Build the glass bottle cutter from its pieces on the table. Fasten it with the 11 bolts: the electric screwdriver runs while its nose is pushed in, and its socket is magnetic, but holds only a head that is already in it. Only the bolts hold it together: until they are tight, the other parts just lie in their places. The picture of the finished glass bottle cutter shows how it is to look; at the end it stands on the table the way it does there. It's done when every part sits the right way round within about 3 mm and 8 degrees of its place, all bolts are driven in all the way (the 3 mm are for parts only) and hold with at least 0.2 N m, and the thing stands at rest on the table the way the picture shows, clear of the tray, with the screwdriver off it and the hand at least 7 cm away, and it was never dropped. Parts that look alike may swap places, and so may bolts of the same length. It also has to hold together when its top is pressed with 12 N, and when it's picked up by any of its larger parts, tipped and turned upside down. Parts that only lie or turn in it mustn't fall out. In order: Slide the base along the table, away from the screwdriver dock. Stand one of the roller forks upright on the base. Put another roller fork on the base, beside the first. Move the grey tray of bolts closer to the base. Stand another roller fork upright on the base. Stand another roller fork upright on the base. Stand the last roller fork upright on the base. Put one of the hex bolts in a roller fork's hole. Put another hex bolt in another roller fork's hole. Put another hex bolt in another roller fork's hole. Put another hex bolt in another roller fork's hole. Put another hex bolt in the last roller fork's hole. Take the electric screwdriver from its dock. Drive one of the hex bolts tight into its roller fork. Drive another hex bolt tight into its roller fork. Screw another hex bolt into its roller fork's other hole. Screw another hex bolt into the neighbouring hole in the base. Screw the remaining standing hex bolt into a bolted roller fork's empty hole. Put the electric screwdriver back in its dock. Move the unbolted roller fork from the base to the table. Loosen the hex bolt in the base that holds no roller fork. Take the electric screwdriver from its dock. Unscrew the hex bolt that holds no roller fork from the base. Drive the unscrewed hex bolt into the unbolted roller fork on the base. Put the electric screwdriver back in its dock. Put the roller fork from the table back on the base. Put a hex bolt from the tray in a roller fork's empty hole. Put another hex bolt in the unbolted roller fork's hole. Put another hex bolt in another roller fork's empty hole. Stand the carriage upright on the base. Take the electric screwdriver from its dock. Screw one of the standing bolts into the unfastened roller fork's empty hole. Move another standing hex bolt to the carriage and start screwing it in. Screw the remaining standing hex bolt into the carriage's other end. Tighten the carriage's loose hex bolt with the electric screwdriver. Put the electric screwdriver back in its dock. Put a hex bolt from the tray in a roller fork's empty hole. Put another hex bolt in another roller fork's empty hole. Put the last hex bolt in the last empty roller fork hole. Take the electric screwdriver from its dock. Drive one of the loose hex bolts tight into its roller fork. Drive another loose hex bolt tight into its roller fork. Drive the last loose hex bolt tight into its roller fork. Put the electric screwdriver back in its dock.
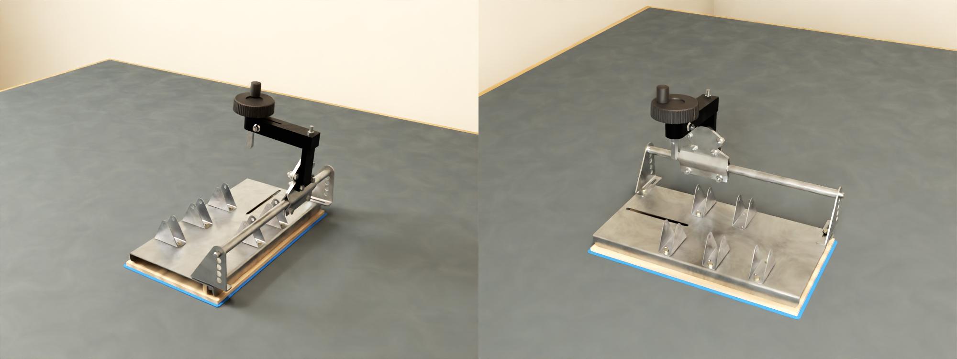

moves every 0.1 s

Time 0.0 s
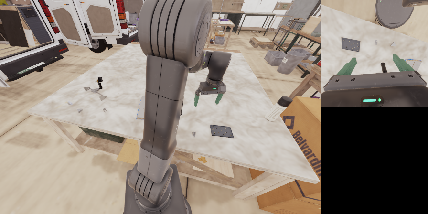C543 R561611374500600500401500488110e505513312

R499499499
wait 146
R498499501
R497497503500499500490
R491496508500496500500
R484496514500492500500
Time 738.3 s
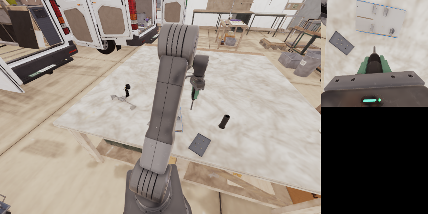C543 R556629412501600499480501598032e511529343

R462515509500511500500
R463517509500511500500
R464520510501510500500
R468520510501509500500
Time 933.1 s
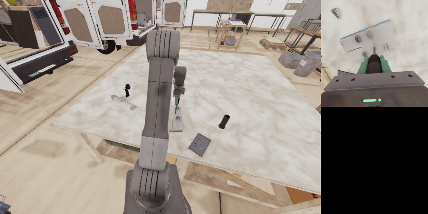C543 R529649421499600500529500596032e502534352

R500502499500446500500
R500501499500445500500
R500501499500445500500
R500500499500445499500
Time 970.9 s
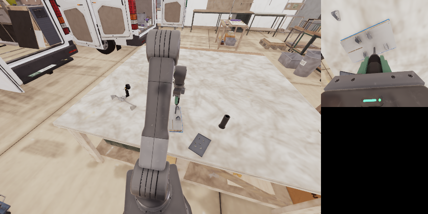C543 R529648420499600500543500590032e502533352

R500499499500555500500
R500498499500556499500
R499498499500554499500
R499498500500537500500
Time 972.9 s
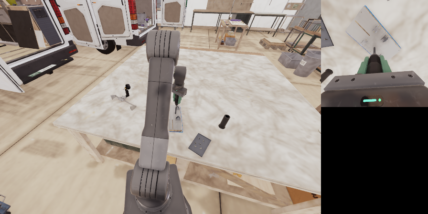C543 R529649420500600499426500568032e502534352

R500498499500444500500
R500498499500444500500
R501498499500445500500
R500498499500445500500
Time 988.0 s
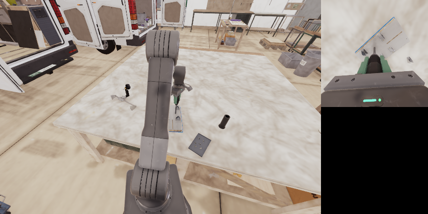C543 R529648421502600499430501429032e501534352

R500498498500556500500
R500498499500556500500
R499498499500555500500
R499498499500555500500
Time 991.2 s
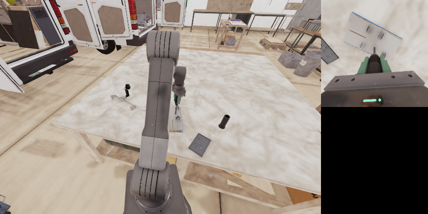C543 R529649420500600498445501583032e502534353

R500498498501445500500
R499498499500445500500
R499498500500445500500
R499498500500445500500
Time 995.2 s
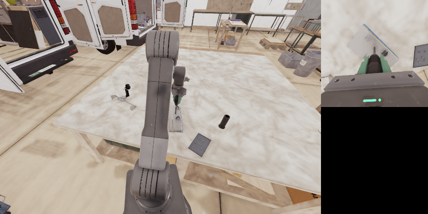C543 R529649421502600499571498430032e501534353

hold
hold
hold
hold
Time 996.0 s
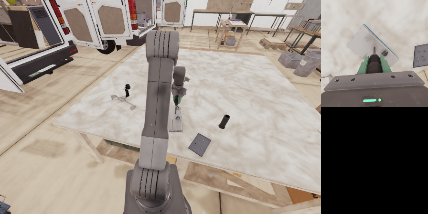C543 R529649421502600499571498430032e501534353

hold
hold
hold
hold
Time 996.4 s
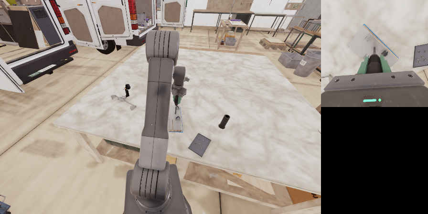C543 R529649421502600499571498430032e501534353

hold
hold
hold
hold
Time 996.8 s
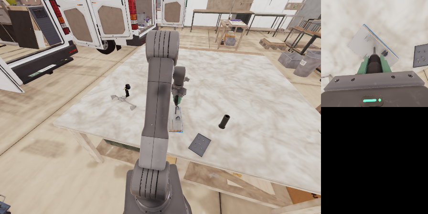C543 R529649421502600499571498430032e501534353

hold
hold
hold
hold
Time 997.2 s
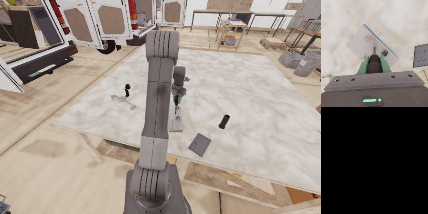C543 R529649421502600499571498430032e501534353

hold
hold
hold
hold
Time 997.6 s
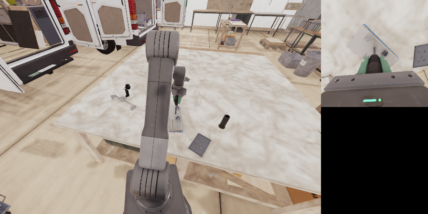C543 R529649421502600499571498430032e501534353

hold
hold
hold
hold
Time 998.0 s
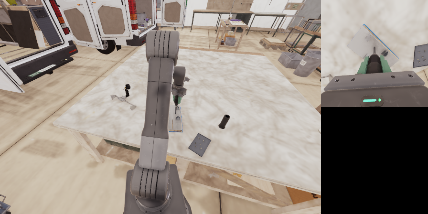C543 R529649421502600499571498430032e501534353

R499499499
R498500499
hold
hold
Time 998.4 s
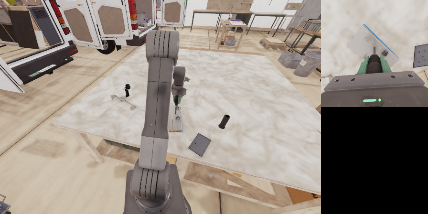C543 R529649421502600500571498430032e501534353

hold
hold
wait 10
R498498499
R498497499
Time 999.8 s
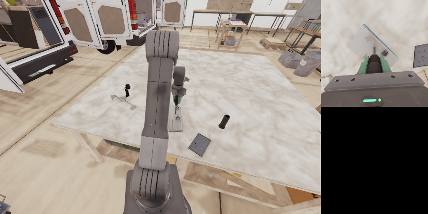C543 R529649421502600500571498430032e501534352

R498496500
R498495500501503501500
R498495500501522501500
R499497499502545501500
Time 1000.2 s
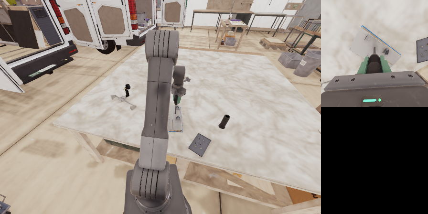C543 R529648421501600500554499416032e501534352

R501499499501557500500
R501499499500559500500
R500498499500559500500
R500497498500559499500
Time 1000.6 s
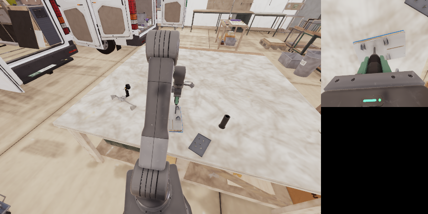C543 R529648421501600500470500404032e501534352

R500497498500559499500
R500498499501559499500
R500499499501559500500
R500499498500559500500
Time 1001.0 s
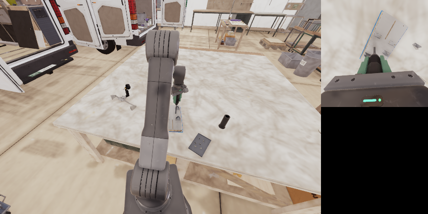C543 R530648421502600499408501461032e501534352

R500498498500559500500
R499498498500559500500
R498498498500559500500
R499499498500559499500
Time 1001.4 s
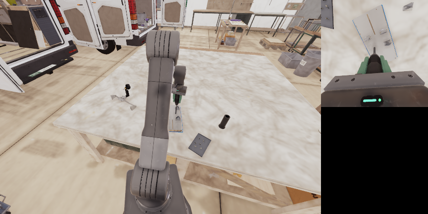C543 R529648420501600498411502545032e501534352

R499499499501559499500
R498499499501559499500
R498498499501559500500
R499498499501559500500
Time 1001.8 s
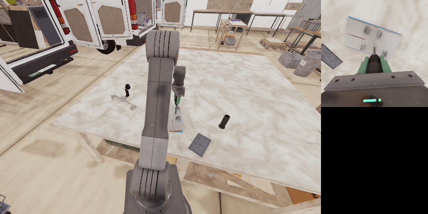C543 R529648420501600498467502594032e501534352

R499498499500559500500
R498497499500559500500
R499498500501559499500
R500498500501559499500
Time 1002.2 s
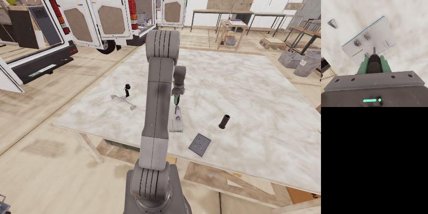C543 R529648420500600499551501586032e501534352

R499498500500559500500
R499498500500557500500
R499499499500537499500
R499500498501514499500
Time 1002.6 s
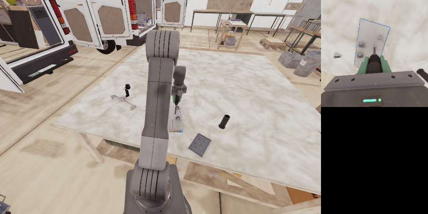C543 R529648421500600500596500527032e501534352

R499500499501503500500
R500500500
R500500500
R499500498
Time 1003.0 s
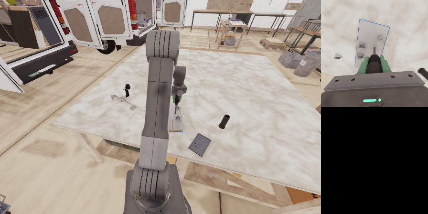C543 R529649421500600500597500526032e501534352

hold
R500500498
hold
hold
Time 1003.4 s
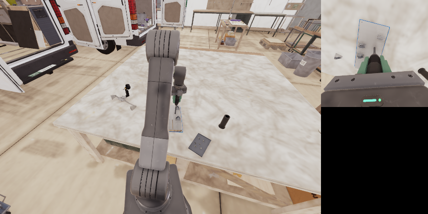C543 R529648421500600501597500526032e501533352

hold
R500501498499497500500
R500502498499478500500
R500502498499456500500
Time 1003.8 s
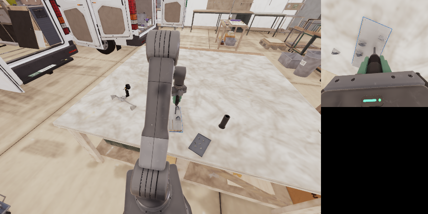C543 R529649420500600500589500546032e502534352

R500501498500443500500
R500501498500440500500
R499500498500440500500
R499501499499440500500
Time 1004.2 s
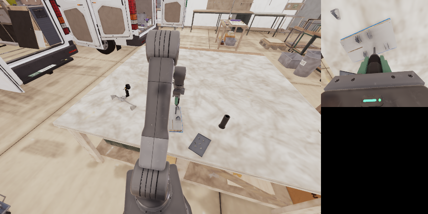C543 R529649420501600499522500597032e501534352

R499501499499440501500
R500501499499441501500
R500501499500441501500
R500501499500440500500
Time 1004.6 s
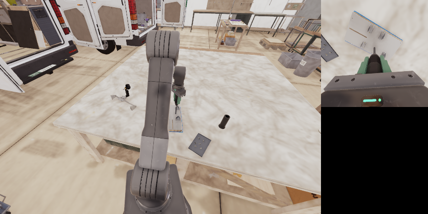C543 R529649420501600499440501580032e501534353

R500501499500440500500
R500501499499440500500
R501501499499440500500
R500501499499440500500
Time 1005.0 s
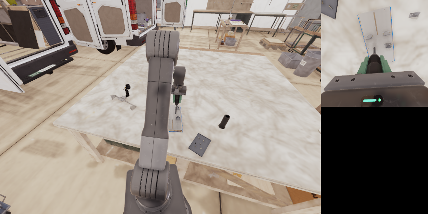C543 R530649421502600499400502505032e501534353

R500500499499440500500
R499500499499440500500
R499500499499440500500
R499500499499440500500
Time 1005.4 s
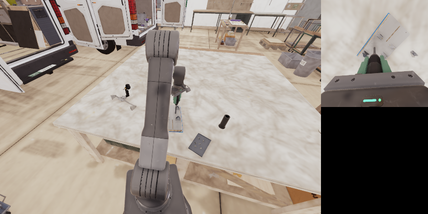C543 R529649421502600500432501427032e501534352

R499500500499440500500
R499501500499440500500
R499501499500441500500
R500501499500441500500
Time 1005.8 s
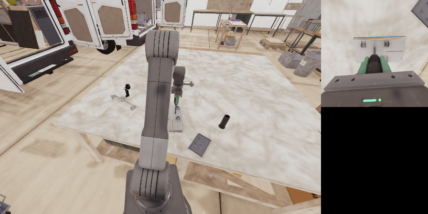C543 R529649421502600501512500401032e501534352

R500500499500440500500
R500501499500442500500
R500501499500462500500
R500501499500485500500
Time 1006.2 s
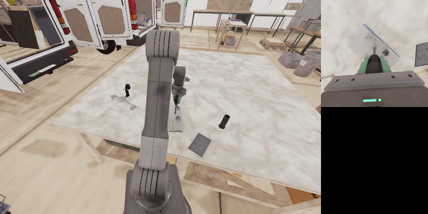C543 R529649421501600501570500429032e501534352

hold
hold
hold
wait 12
R501499499
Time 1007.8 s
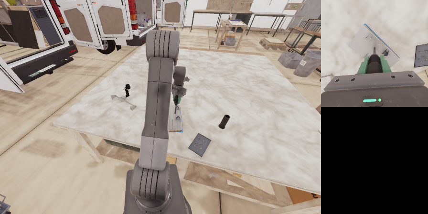C543 R529649421500600500571500429032e501534352

R501498498
R501497498
R501496498
R500496499500517500500
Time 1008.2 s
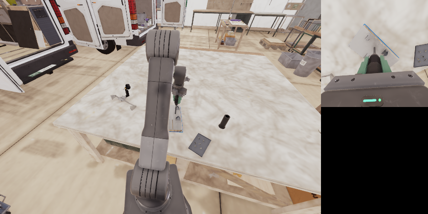C543 R529648421501600500571500429032e501533352

R500497499500541500500
R499498499500555500500
R499498499500558499500
R499498499500559499500
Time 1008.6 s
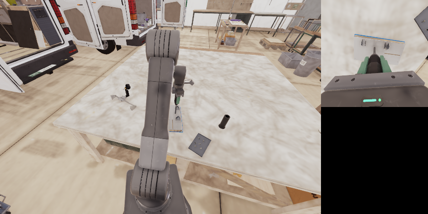C543 R529648421501600500508500400032e501533352

R500498498500559500500
R500498498500559500500
R500498499500559500500
R499498499500559500500
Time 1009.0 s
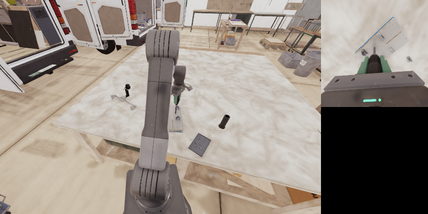C543 R529648420501600499429500430032e501533352

R500499499500559500500
R500498498500559500500
R499498498500559500500
R499498498500559500500
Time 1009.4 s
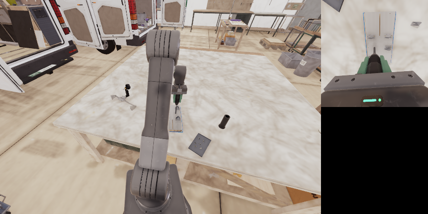C543 R530648420500600499400501510032e502533352

R499498499500559500500
R499498499500559500500
R499498499500559500500
R499499500500559500500
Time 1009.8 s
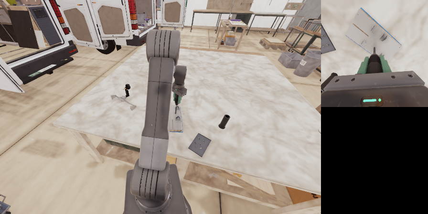C543 R529648420499600499443501582032e502533352

R499499500500559500500
R499499500500559500500
R499498499500560500500
R499498499500560499500
